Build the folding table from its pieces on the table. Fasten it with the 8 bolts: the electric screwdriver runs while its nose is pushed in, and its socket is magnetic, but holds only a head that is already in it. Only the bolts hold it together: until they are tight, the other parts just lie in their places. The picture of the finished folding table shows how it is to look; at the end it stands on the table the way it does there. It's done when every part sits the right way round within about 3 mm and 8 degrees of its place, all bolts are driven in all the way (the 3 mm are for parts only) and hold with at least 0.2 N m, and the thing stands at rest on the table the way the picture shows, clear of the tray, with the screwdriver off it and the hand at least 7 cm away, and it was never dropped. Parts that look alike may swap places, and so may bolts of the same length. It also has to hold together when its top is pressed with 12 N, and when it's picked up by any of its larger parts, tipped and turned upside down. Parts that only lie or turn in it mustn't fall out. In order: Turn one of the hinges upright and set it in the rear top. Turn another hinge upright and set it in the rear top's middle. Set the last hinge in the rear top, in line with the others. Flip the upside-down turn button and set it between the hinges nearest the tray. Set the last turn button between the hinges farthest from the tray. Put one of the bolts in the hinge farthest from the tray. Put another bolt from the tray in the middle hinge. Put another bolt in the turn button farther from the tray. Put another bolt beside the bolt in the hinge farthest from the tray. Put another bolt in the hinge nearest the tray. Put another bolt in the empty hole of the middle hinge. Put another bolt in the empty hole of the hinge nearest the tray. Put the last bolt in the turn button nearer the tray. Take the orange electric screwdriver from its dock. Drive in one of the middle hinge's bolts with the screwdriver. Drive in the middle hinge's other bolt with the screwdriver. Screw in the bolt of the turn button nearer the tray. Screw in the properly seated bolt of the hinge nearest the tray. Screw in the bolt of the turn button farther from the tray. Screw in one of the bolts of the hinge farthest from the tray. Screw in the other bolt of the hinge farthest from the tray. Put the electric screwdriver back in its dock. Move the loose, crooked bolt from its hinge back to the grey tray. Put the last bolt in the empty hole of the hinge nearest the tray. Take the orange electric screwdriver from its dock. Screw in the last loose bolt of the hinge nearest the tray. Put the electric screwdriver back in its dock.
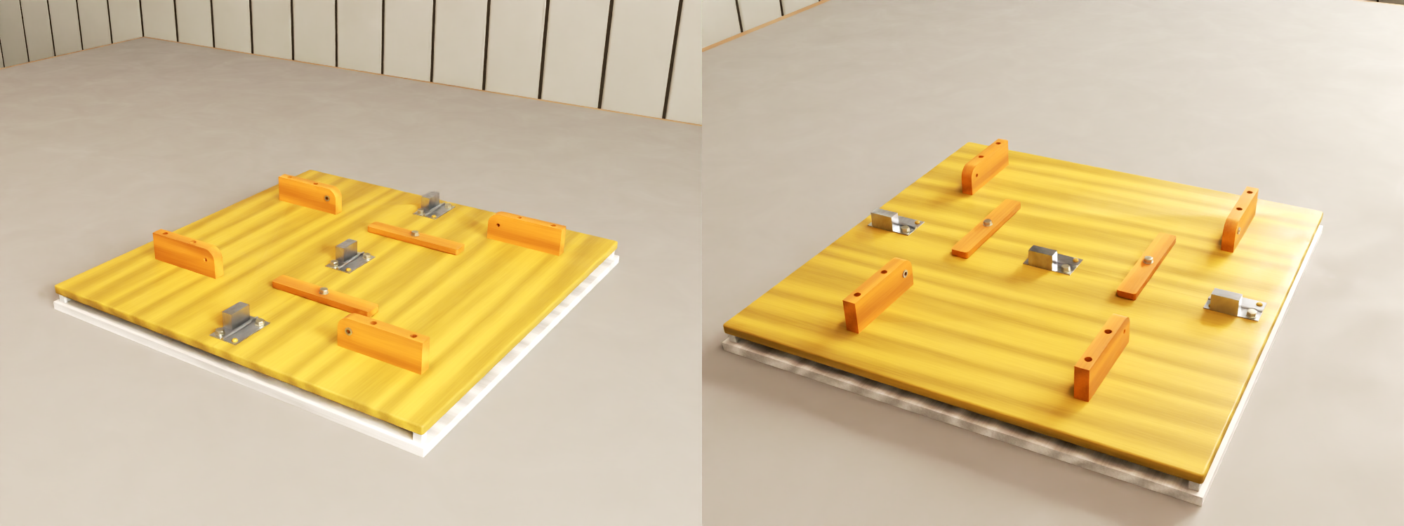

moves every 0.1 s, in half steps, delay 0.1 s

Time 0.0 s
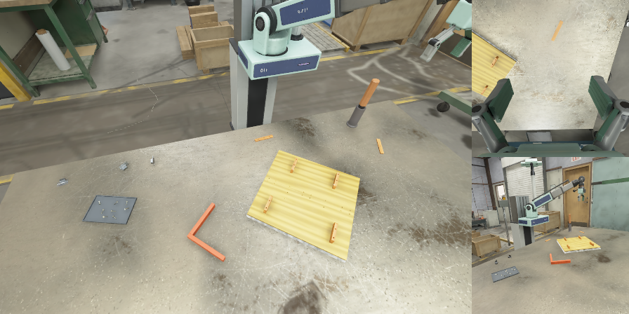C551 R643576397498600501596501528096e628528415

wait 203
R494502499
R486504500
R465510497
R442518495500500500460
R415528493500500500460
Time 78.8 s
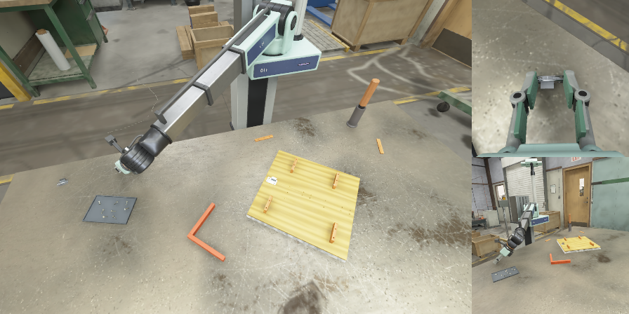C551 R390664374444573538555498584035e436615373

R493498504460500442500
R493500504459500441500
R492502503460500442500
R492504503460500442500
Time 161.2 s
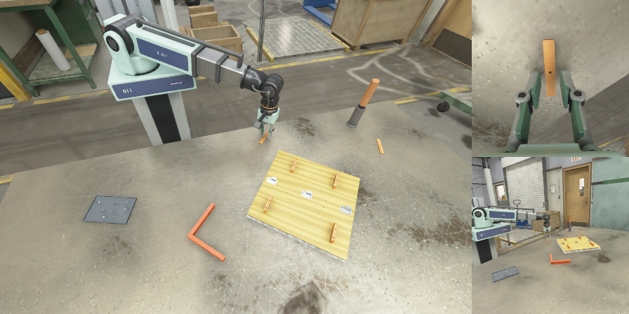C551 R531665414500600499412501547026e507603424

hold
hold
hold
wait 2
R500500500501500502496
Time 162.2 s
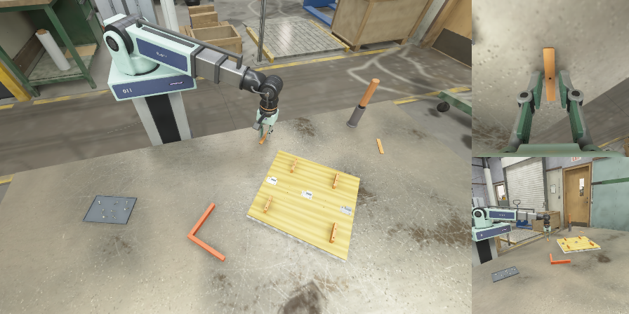C551 R531665413500600499412500547022e507603423

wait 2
R500502500
hold
R500504500
hold
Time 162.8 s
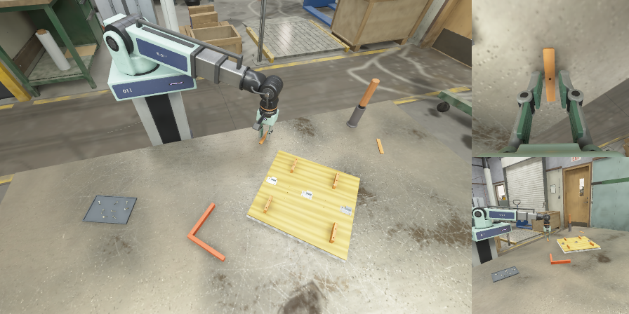C551 R531666413500600499412500547022e507604423

R500504500
hold
R500504500
hold
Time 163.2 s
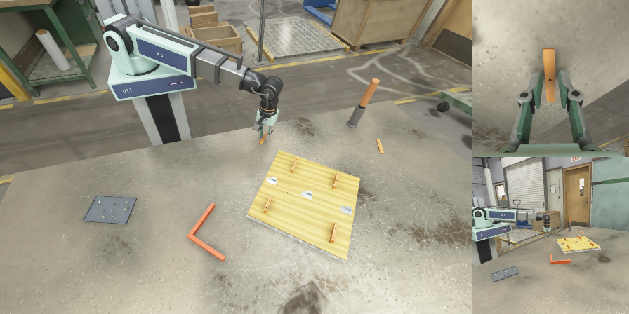C551 R531666413500600499412500547022e507604423

R500504500
hold
R500500500
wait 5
R500500500500500500487
hold
hold
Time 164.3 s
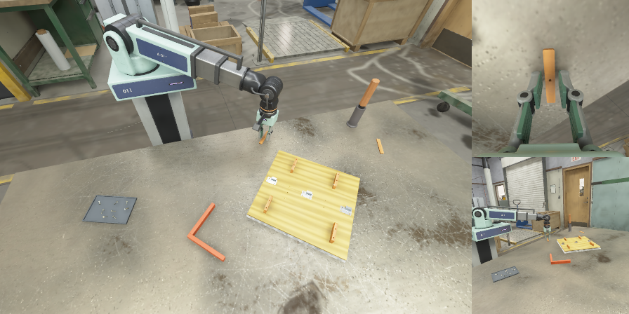C551 R531666413500600499412500547022e507604423

hold
R500500500500500500495
hold
hold
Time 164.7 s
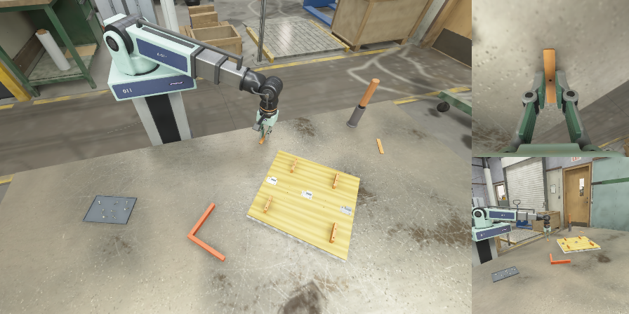C551 R531666413500600499412500547013e507604423

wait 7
R500498500
R500494500
R500488500
R499482498
R500472496
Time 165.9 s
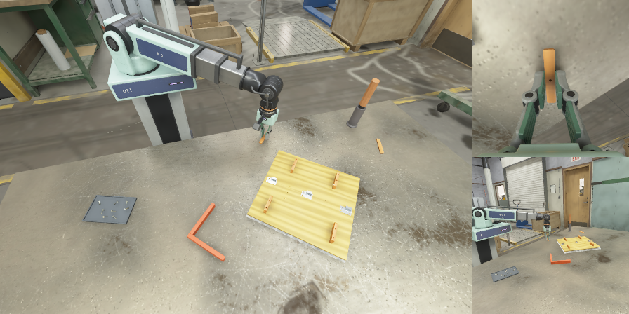C551 R531665413500600499412500547013e507603423

R501464487
R506454472
R508446454
R514440429500498500500
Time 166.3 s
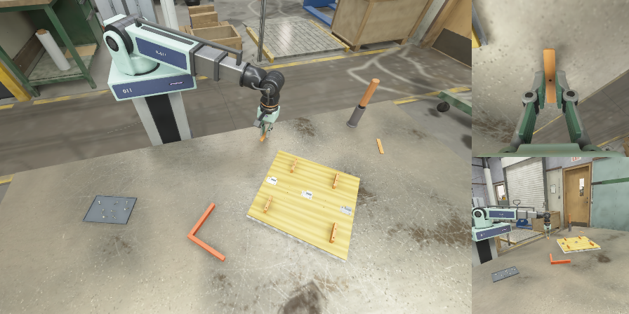C551 R531658410500600499412500547013e507597420

R517438408
R522444391
R525452379500498500500
R526462374
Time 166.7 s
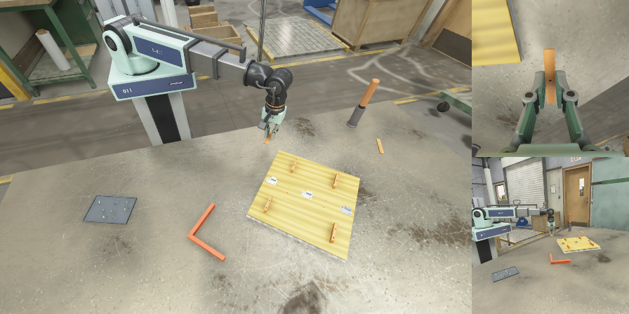C551 R534649394500600499411500546013e511590405

R526472371
R525484369498498501500
R524494368
R524506368498498501500
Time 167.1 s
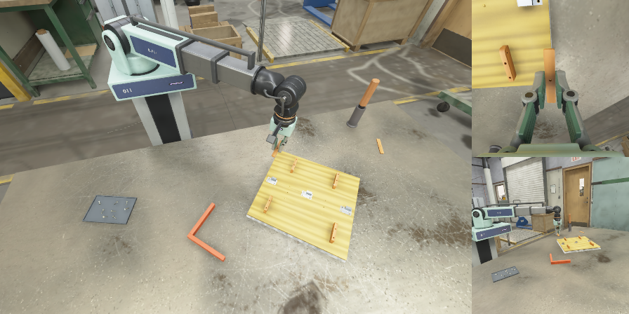C551 R538645373499600500411500545013e517587387

R524516371
R524528378499498498500
R522538386499498498500
R518548405
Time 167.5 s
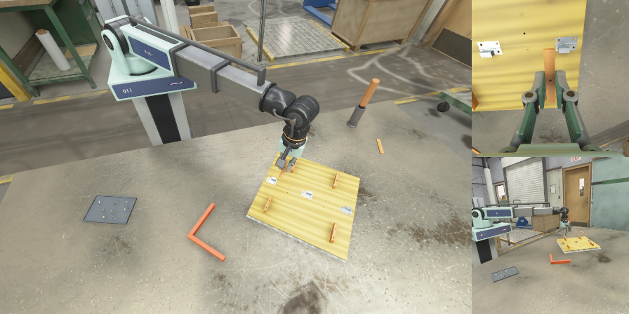C551 R542649353500600499410500545013e522590368

R512552426500498500500
R507550452
R504542473
R501530487
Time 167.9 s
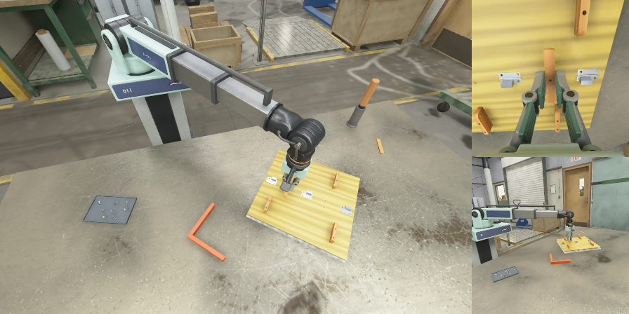C551 R544657343500600500410500544013e524597359

R501522494
hold
hold
hold
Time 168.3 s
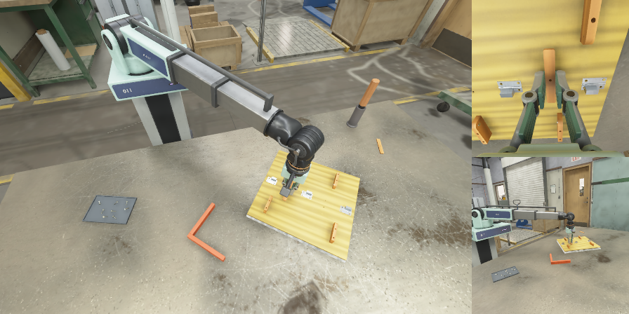C551 R544659342500600500410500544013e524599358

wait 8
R500502500
R499506498503500501500
R499508498
R499508498
R499506498
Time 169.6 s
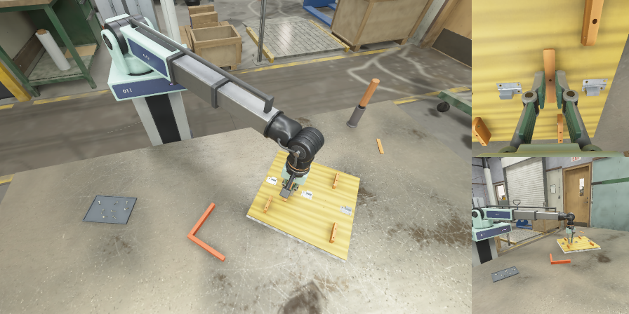C551 R544660342500600501410499544013e524600357

R500506500
hold
R500504500
hold
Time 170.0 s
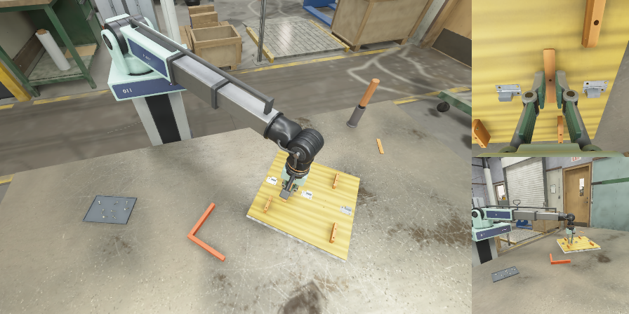C551 R544661342499600501410499544013e524601357

R500504500
hold
R500504500
R500504500
hold
R502506499
R500500500
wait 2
